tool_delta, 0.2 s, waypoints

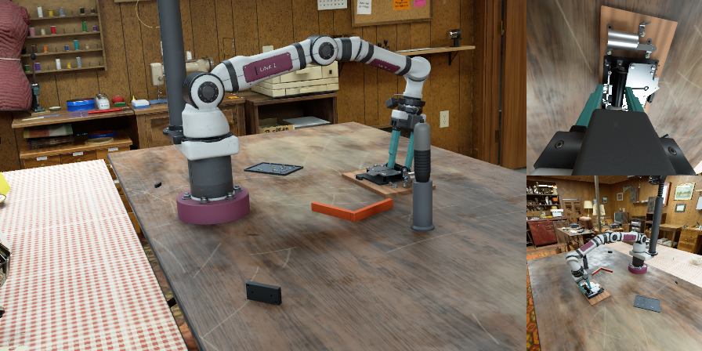R 330 408 1614, -21 97 -8, -92 -23 -33, 41. Camera 450, -2 25 97, 100 7 0

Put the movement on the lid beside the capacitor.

R501501501499499500506
